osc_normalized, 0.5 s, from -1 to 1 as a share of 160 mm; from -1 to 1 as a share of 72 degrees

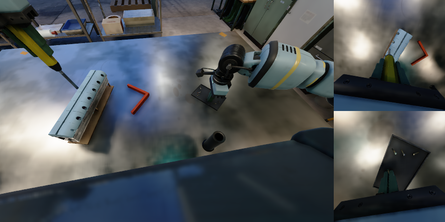R 499 -275 775, 0 0 -100, 97 -26 0, 2. L 589 302 1017, 0 -2 -100, 0 -100 2, 30. Base. Camera 208 -11 1205, 51 -9 -85, -17 -99 0

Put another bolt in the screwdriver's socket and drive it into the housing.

[-0.001, 0.023, 0.070, 0.010, -0.001, 0.000, 1.00, -0.001, -0.007, -0.031, 0.000, 0.000, 0.000, 0.99, 0.000, 0.000, 0.000]
